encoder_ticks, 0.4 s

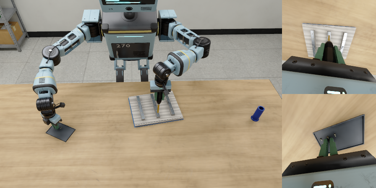R joints 112 45 -107 53 -80 71 -140, 616 -460 781, 0 0 -100, 55 84 0, 7. L joints 125 32 -95 90 97 -90 57, 552 161 945, -1 0 -100, 0 -100 0, 29. Torso joints 389. Base. Camera 1385 19 1871, -68 3 -73, 4 100 0
3328,2558,830,2649,1133,2851,459,7,3475,2411,970,3067,3146,1028,2701,29,389,0,0,2048

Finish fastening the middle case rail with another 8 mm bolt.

3318,2556,831,2646,1133,2841,457,9,3465,2412,968,3070,3138,1036,2704,0,389,0,0,2048
